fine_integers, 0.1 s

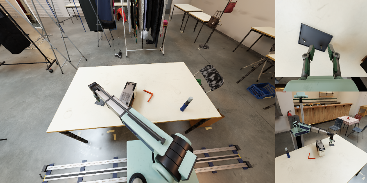R 613 509 814, 1 1 -100, 2 -100 -1, 42. Base. Camera 31 163 1658, 62 -5 -78, -9 -100 0
61333,50899,81378,-31334,-390,-137,4232,0,0,0

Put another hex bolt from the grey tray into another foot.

61221,51001,80491,-31444,-453,-15,4232,0,0,0
